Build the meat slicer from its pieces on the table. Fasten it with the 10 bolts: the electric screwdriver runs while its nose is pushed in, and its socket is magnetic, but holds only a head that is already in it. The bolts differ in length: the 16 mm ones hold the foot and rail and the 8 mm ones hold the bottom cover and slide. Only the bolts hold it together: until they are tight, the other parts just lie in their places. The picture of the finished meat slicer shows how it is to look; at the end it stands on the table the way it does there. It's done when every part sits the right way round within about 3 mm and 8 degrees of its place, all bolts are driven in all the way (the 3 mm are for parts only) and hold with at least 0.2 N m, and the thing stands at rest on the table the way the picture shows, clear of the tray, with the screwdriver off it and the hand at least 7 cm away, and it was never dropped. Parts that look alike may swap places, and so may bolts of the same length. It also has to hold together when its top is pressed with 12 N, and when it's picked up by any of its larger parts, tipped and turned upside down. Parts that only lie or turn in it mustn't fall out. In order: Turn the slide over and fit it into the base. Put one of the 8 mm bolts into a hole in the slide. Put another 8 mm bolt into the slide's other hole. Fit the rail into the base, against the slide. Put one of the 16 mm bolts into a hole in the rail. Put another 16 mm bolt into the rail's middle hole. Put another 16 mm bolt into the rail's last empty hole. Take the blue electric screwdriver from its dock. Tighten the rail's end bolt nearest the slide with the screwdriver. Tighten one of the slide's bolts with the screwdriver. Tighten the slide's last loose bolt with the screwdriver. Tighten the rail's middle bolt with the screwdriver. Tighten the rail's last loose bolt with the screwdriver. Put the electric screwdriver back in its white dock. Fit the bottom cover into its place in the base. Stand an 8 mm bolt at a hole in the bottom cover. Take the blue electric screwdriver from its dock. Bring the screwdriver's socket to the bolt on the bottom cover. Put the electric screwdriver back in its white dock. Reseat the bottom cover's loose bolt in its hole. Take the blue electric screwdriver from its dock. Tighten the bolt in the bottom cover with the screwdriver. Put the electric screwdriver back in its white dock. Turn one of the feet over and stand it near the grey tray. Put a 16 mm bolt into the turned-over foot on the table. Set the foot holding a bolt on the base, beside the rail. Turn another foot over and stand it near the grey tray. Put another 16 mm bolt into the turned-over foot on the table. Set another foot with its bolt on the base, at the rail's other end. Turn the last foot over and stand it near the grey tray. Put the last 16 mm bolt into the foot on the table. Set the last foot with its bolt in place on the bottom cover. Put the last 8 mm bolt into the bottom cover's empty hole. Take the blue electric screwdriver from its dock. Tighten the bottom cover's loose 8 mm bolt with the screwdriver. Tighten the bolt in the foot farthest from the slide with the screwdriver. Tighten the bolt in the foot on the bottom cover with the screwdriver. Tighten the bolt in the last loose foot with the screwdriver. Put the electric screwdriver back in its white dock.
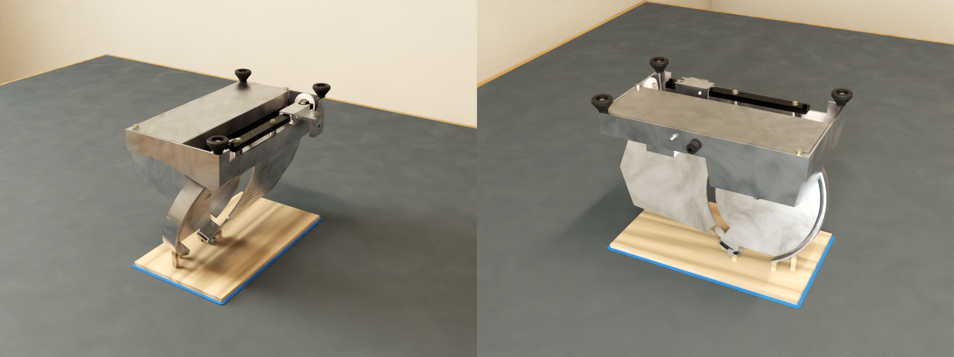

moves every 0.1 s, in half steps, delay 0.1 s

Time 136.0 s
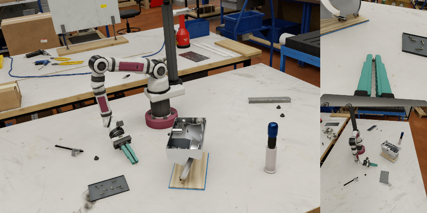C526 R456702525549542424416499446006

R501484498500498500500
R504472497501498498500
R513456493503494495500
R525444491506490489500
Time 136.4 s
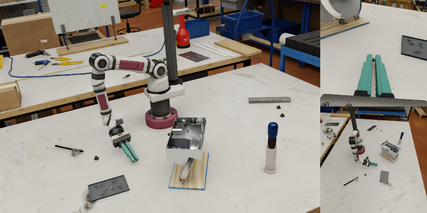C526 R456697525550542424417501445006

R540436486510484485500
R553432483514478483500
R560426483519476483500
R563422482521476487500
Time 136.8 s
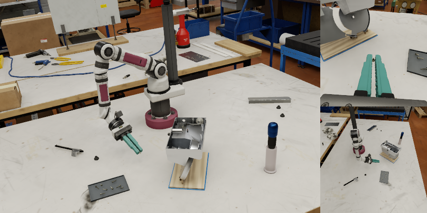C526 R464685523561543434423512437006

R562420484524476490500
R559420485526476494500
R554420484527478501500
R549420481528482507500
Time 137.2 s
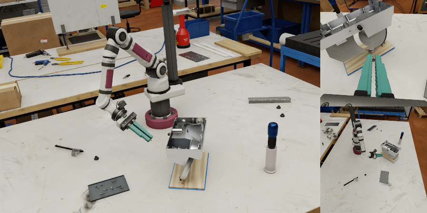C526 R477668520574550455436529429006

R544422479530486512500
R540426477530492516500
R538434473526498519500
R535438469525504521500
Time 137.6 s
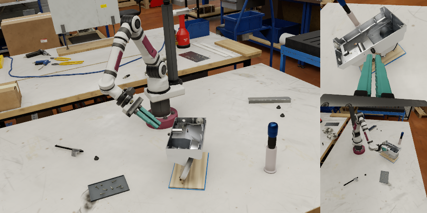C526 R487652516571566475440539430006

R532446467524508522500
R531452469523514524500
R531460474521518523500
R530470478518522521500
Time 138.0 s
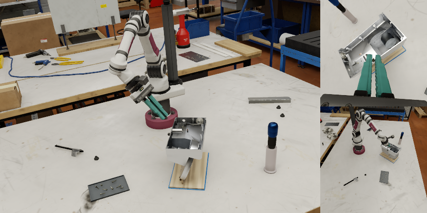C526 R494638509554583486427539443006

R529482484519524520500
R528490490519526520500
R528500499519526520500
R528508507518526517500
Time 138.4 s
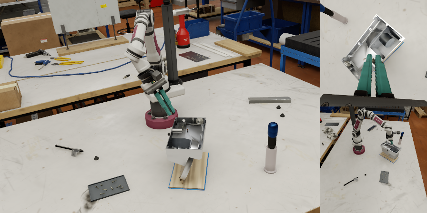C526 R500635506540591490414533460006

R525518516518524517500
R520526525520524518500
R517532532522524519500
R514536537521524521500
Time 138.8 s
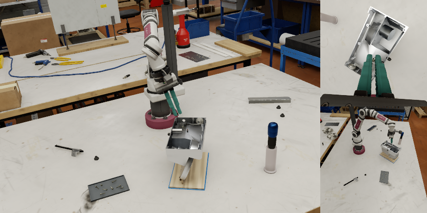C526 R505639510524597498404523484006

R511542543521522521500
R506548547522520522500
R503550545519516520500
R502552538515512515500
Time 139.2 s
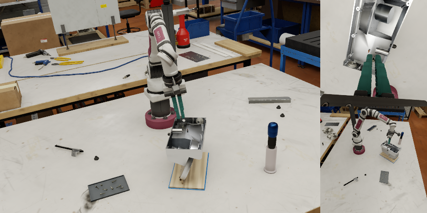C526 R507649520508599511400508502006

R502548526510508510500
R501542514506504506500
R503532506
R502520501
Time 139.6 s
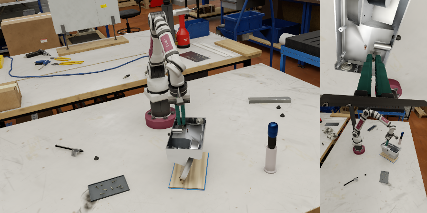C526 R508658525502599517400501508006

R501510498
hold
hold
hold
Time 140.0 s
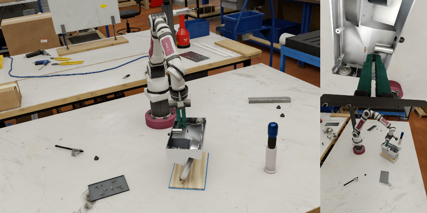C526 R508660525502599517400501508006

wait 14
R500500500499502502500
R499502502497502501500
R498504504493500501500
R495506504490500501500
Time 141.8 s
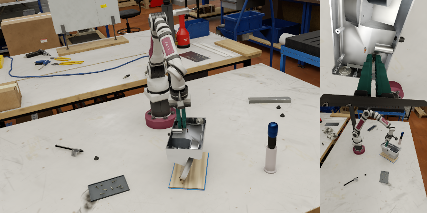C526 R508661525502599514400501508006

R496506503490500501500
R497508501493500501500
R499506502
R499504502
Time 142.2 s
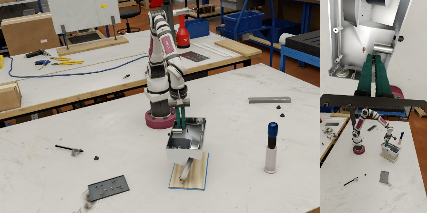C526 R507662525502600508400501508006

hold
hold
hold
hold
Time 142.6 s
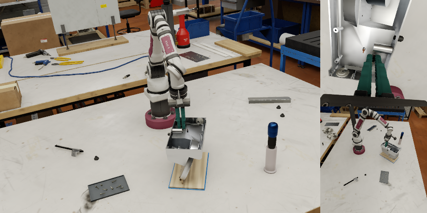C526 R507662525502600508400501508006

hold
hold
hold
hold
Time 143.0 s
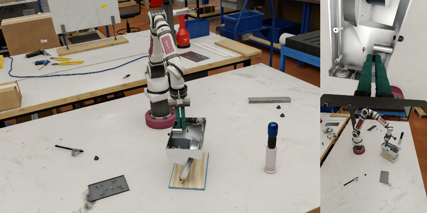C526 R507662525502600508400501508006

R499502502
R500500500
R500498500502500501500
R501496498504500500500
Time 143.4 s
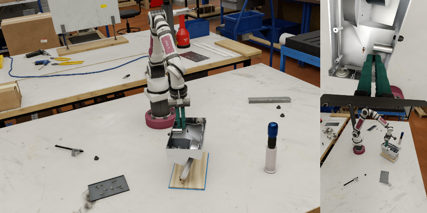C526 R507662525501600509400500508006

R502498496507500499500
R503500495507500499500
R502500496507500499500
R501500498505500498500
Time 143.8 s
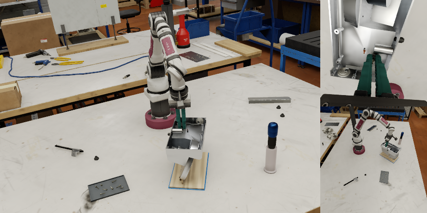C526 R508662525501599514400500508006

R500502496
R499504497503500499500
R500504500
R502504501
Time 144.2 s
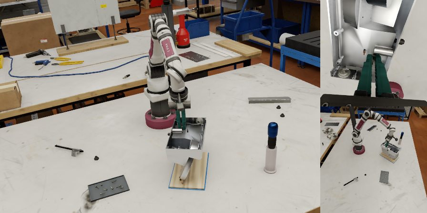C526 R508662524502599517400501508006

R502504501
hold
hold
hold
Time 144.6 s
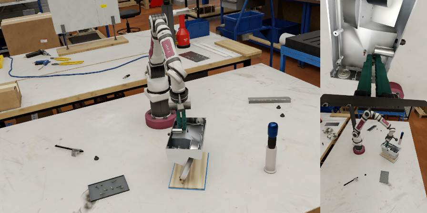C526 R508663524502599516400501508006

hold
hold
hold
hold
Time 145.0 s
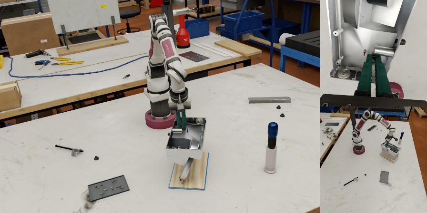C526 R508663524502599516400501508006

hold
R500502500
hold
R500504500
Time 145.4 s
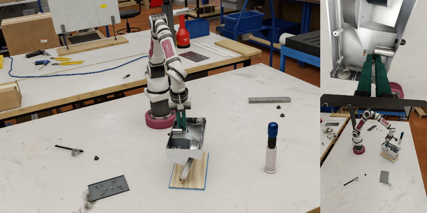C526 R508663524502599516400501508006

hold
R500502500
hold
hold
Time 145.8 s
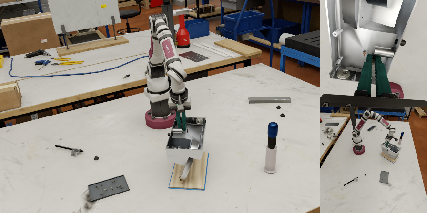C526 R508663524502599517400501508006

hold
hold
R500502500500500500515
R500502500500500500505
R500500500
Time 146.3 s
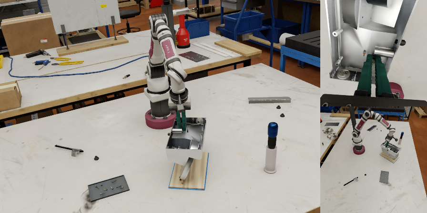C526 R508663524502599517400501508006

hold
hold
hold
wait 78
R500496500
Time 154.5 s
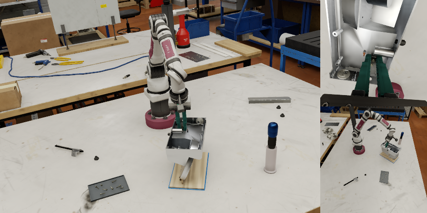C526 R508663524502599517400501508011

R500492500
R500488500
R499482497
R499474497
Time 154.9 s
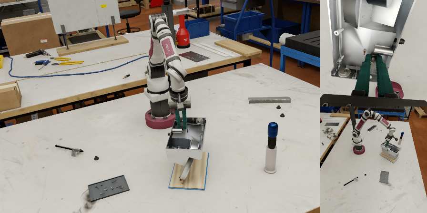C526 R508661524502599516400501508011

R491468495500502500500
R480466491498506499500
R458468486496512498500
R438474484496518495500
